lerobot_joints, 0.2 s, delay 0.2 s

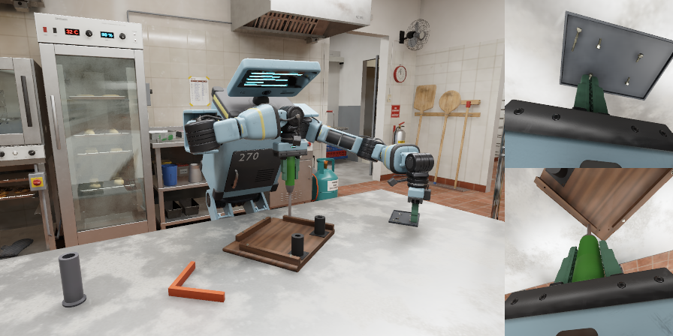R joints 121 22 -80 112 94 -99 96, 422 -48 184, 1 0 -100, -11 -99 0, 34. L joints 96 41 -64 66 69 -91 53, 619 365 16, 0 0 -100, -53 85 0, 2. Torso joints 359. Base. Camera 1323 -665 421, -87 45 -19, 46 89 -1
{"right_j1.pos": 121.1, "right_j2.pos": 22.4, "right_j3.pos": -79.7, "right_j4.pos": 112.0, "right_j5.pos": 94.1, "right_j6.pos": -99.4, "right_j7.pos": 96.1, "right_grip.pos": 31, "left_j1.pos": 95.7, "left_j2.pos": 41.0, "left_j3.pos": -63.7, "left_j4.pos": 66.5, "left_j5.pos": 69.4, "left_j6.pos": -90.8, "left_j7.pos": 53.0, "left_grip.pos": 2, "t1.pos": 358.5, "forward.pos": 0.0, "left.pos": 0.0, "turn_left.pos": 0.0}

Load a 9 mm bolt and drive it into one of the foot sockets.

{"right_j1.pos": 126.8, "right_j2.pos": 22.0, "right_j3.pos": -78.7, "right_j4.pos": 109.9, "right_j5.pos": 100.1, "right_j6.pos": -100.5, "right_j7.pos": 94.8, "right_grip.pos": 21, "left_j1.pos": 97.3, "left_j2.pos": 41.2, "left_j3.pos": -62.7, "left_j4.pos": 67.8, "left_j5.pos": 71.2, "left_j6.pos": -94.7, "left_j7.pos": 55.6, "left_grip.pos": 4, "t1.pos": 362.8, "forward.pos": 0.0, "left.pos": -0.1, "turn_left.pos": 0.0}
